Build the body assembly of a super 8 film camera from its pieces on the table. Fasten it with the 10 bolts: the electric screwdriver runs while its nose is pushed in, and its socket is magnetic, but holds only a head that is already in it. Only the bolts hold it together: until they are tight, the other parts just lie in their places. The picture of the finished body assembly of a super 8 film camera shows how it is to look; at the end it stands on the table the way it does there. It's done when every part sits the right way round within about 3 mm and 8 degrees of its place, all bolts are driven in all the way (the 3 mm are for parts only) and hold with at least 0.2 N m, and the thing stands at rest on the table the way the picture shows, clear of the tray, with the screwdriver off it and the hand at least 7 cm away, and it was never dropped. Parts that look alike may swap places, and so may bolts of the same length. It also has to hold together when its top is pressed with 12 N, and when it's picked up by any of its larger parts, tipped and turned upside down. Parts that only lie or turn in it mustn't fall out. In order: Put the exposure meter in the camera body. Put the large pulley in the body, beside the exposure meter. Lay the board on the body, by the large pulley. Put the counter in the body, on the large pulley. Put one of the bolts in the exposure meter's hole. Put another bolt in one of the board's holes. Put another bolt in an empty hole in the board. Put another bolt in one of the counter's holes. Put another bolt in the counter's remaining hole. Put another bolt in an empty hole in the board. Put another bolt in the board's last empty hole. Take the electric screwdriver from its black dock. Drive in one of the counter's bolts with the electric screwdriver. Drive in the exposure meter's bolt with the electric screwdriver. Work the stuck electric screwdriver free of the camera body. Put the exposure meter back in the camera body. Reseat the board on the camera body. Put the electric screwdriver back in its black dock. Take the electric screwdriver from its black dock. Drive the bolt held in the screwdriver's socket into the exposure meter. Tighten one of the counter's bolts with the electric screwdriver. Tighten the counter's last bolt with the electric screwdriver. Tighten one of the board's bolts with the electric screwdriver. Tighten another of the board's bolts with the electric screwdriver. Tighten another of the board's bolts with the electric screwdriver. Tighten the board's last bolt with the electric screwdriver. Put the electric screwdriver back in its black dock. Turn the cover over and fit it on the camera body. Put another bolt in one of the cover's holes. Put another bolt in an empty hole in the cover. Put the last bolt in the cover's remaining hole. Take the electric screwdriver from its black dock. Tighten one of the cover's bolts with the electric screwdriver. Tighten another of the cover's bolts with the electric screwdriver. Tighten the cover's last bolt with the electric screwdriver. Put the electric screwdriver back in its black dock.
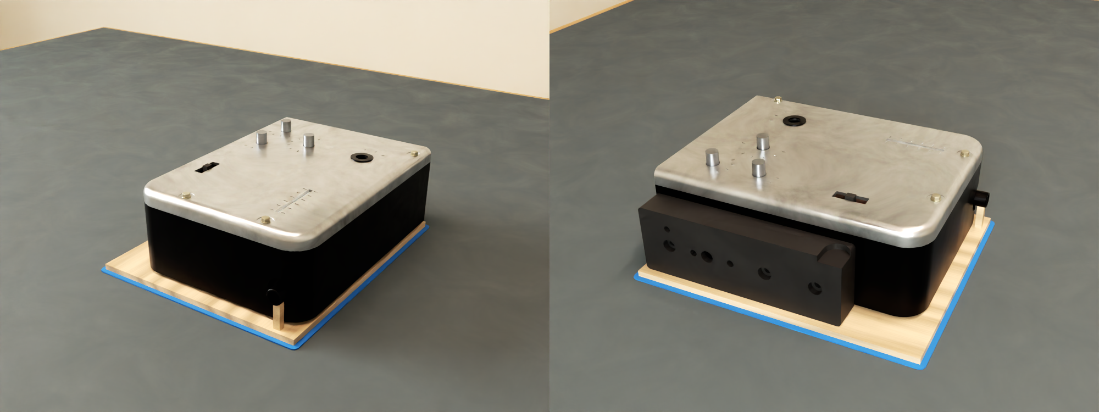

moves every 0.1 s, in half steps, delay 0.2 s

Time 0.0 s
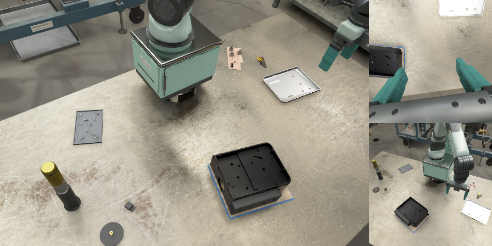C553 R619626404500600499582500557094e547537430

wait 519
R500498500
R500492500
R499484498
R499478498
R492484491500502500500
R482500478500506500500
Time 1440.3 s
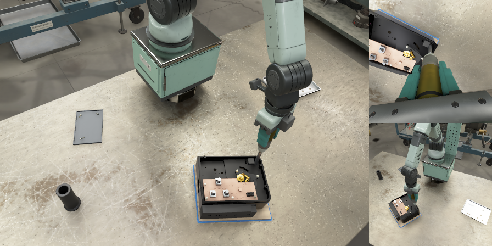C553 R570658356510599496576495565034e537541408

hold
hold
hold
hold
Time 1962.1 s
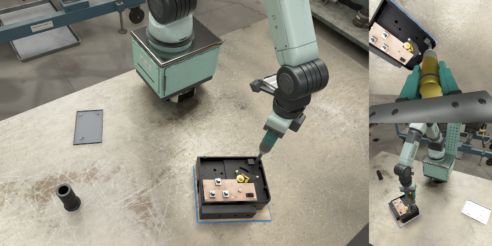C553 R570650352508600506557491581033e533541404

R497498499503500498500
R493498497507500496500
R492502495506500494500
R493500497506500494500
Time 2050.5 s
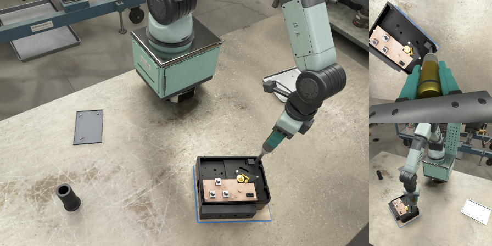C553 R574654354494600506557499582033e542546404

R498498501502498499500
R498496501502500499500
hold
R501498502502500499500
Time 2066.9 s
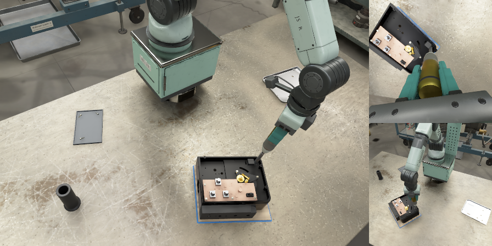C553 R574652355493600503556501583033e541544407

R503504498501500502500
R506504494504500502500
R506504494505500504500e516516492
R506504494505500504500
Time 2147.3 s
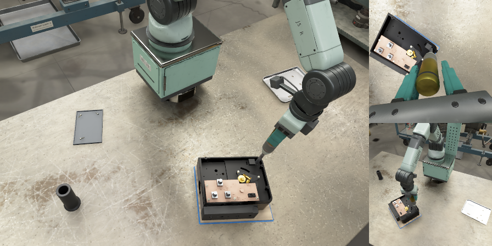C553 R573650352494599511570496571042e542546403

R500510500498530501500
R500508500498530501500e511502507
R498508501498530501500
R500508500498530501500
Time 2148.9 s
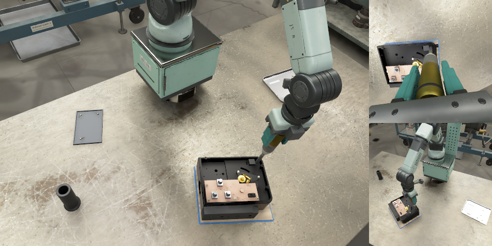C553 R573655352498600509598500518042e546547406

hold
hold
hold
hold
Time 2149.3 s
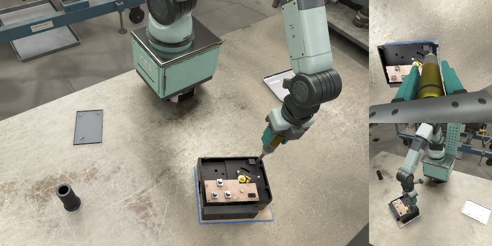C553 R573655352498600509598500518042e546547406

hold
hold
hold
hold
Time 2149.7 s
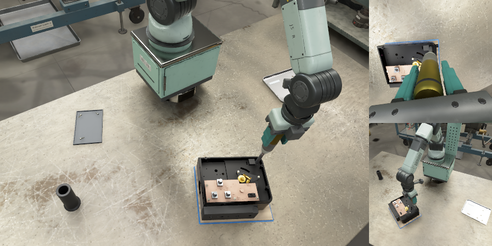C553 R573655352498600509598500518042e546547406

hold
hold
hold
hold
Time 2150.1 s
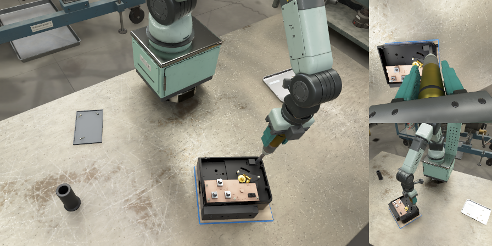C553 R573655352498600509598500518042e546547406

hold
hold
hold
hold
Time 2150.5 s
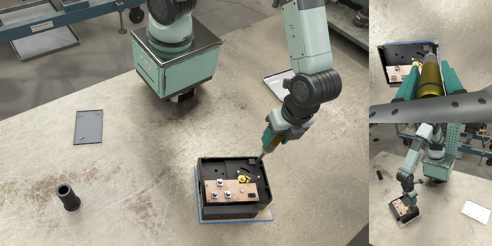C553 R573655352498600509598500518042e546547406

hold
hold
hold
hold
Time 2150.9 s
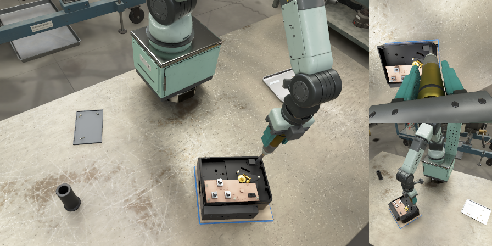C553 R573655352498600509598500518042e546547406

hold
hold
R501500502500500500460
R501500502501502502460
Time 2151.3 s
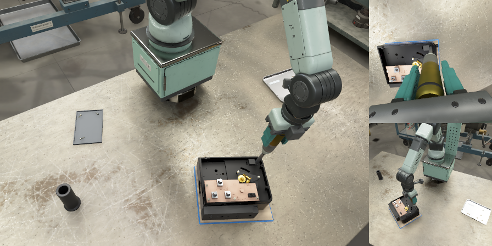C553 R573655352498600509598500518042e546547406

R501500502501502502460
R500502500500500500462
hold
hold
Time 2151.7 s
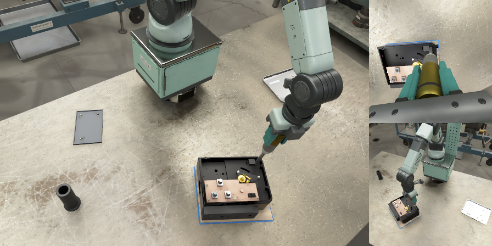C553 R573655353498600509599501517034e546547406

hold
hold
hold
hold
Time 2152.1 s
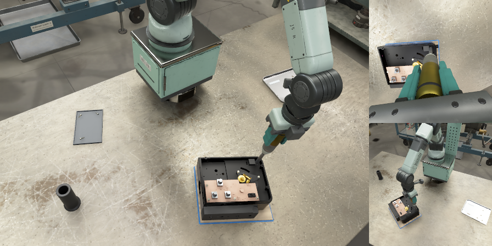C553 R573655353498600510599500517034e546547406

hold
hold
hold
hold
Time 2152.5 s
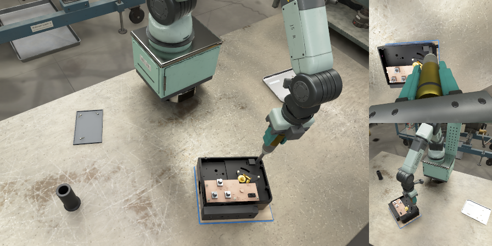C553 R573655353498600510599500517034e546547406

hold
hold
hold
hold
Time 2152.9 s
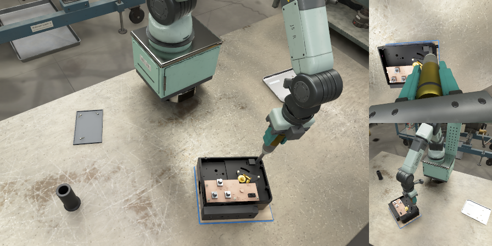C553 R573655353498599510599500517034e546547406

hold
hold
hold
hold
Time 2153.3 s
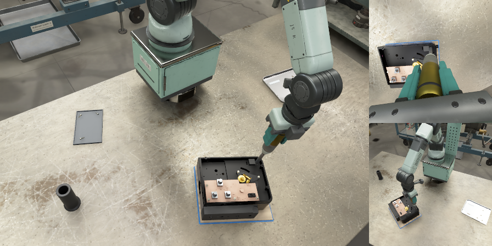C553 R573655353498599510599500517034e546547406

hold
hold
hold
hold
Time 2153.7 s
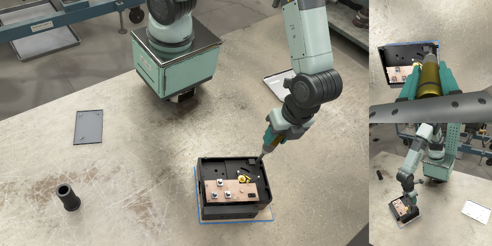C553 R573655353498599510599500517034e546547406

hold
hold
R501500497
hold
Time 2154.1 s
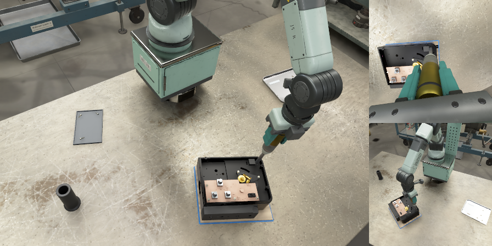C553 R573655353498599510599500517034e546547406

hold
hold
hold
R500500500
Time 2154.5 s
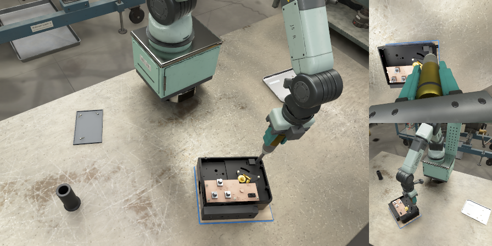C553 R573655353498599510599500517034e546547406

hold
hold
hold
R501498497
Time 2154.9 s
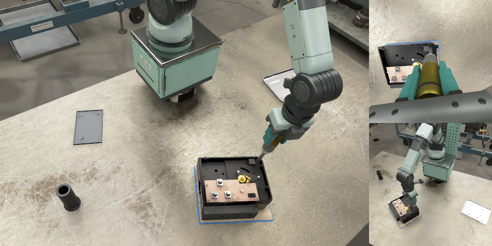C553 R573655353498600510599500517034e546547406

hold
hold
hold
hold
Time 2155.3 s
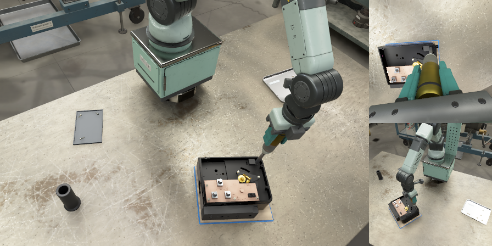C553 R573655353498599510599500517033e546547406

hold
hold
Re486496490
hold
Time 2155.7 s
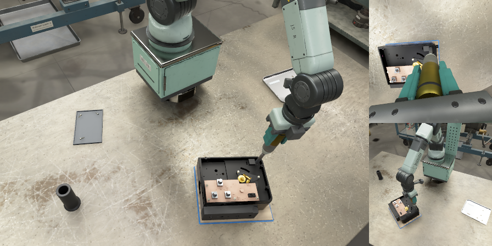C553 R573655353498599510599500517033e546547406

R502500499498500501500
R503500501500500504500
R505502497504500507500
R504502495506500506500
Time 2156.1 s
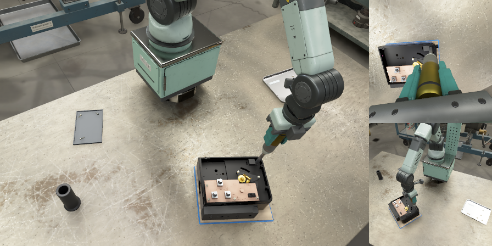C553 R573655353497599510599501517034e545547405

R502504496506500506500
R502502499
R498500504499500503500
R495500508496500500500
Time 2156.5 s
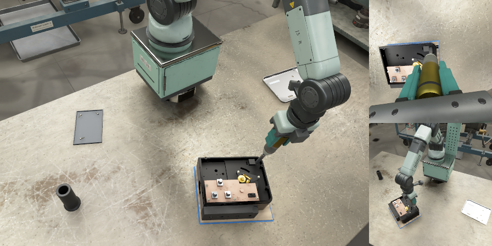C553 R574655352494599513598503517034e546549403

R494500509493500500500
R495500508493500500500
R496500505
R498500504497498502500
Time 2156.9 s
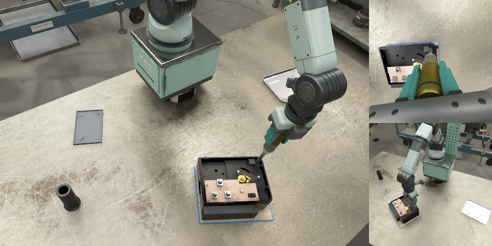C553 R573655353496599509599502517033e546548405

R499500498499498503500
R502502492505500504500
hold
hold
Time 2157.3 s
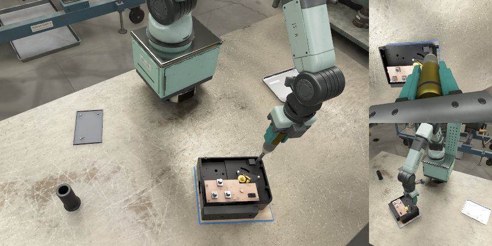C553 R574655353496599510598503517034e546548405

hold
hold
R499500498
hold
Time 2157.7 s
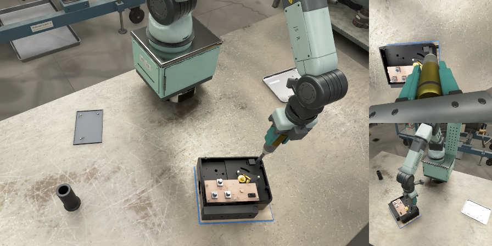C553 R574655353495599511599503517034e546548405

hold
hold
hold
hold
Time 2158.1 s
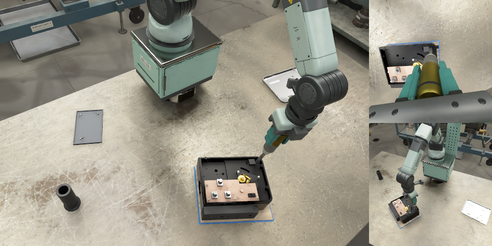C553 R574655353495599511598503517033e546548404

Re486498490
hold
R498500501
R501500502498500504500
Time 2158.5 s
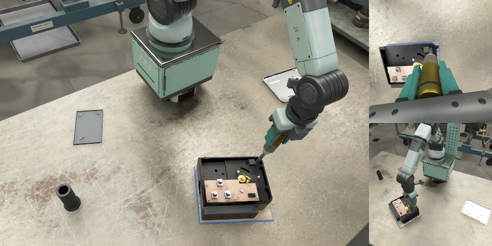C553 R574654353495599511598503517033e545548404

R503498498499500506500
R504498495501500506500
R503498493503500505500
R501498494
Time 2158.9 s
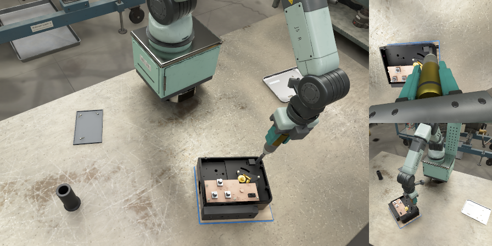C553 R574654353494599511598504517033e544548404

R499498498
R498498504494500501500
R495498508491500501500
R495496508490498499500
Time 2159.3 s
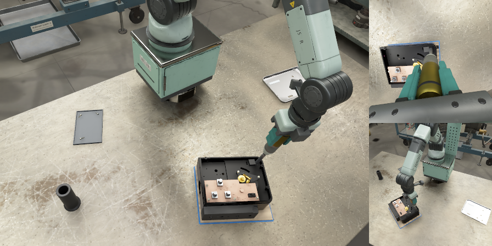C553 R574654352494599512598504517033e545549402

R494498506
R498498504494500501500
R499498498497500502500
R502498492502500503500
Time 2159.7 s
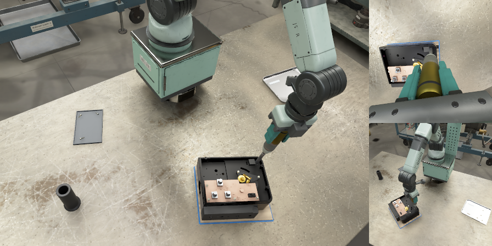C553 R574654354495600508598503517033e544546405

R502500492503500505500
hold
R499498498
hold
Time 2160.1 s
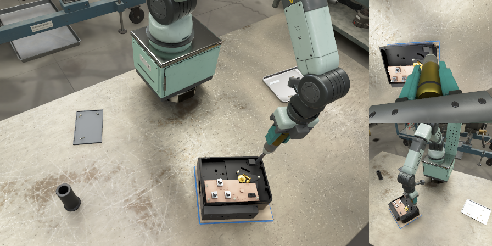C553 R574654353494599510598504517033e544547404

hold
hold
hold
hold
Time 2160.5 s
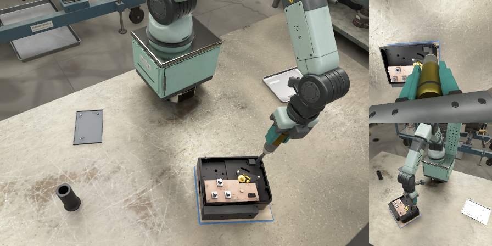C553 R574654353494599510598504517033e544547404

hold
hold
hold
Re492498495
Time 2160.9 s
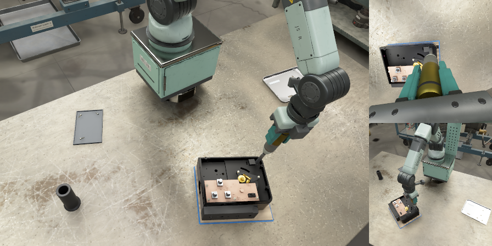C553 R574654353494599510598504517033e544548404

hold
R502500499498500504500
R504498500497500507500
R507500496500500507500
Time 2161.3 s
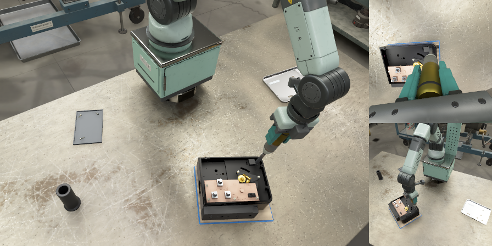C553 R574654353494599510598504517033e543547403

R506500494503500508500
R504500495
R500498500
R499498506494498501500
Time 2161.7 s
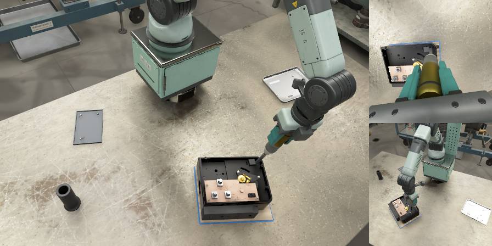C553 R575654352491599512598507517033e545549402

R496498509491498501500
R495498508492498498500
R497498507491500501500
R498498504
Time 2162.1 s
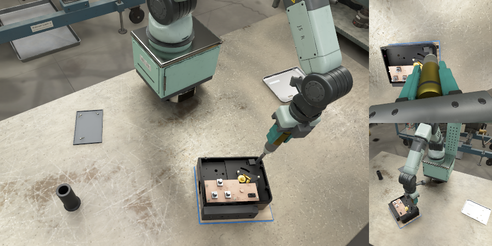C553 R575654354492599509598506517033e544547404

R500498500
R501498494500498504500
R502498492503498505500
R501500494
